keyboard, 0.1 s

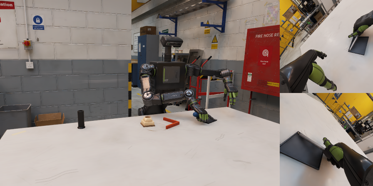R 429 472 1339, 0 99 -14, 57 -12 -81, 0, tips 65 96 79, 21 44 87, 5 39 82, -11 36 77, -29 44 74. L 660 346 1480, 0 100 1, -8 -1 100, 96, tips 15 11 123, 23 -104 125, 6 -104 125, -10 -40 66, -21 -40 60. Base. Camera 468, 0 19 98, 100 -1 0

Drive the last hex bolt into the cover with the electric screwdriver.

R> d1 L> x1
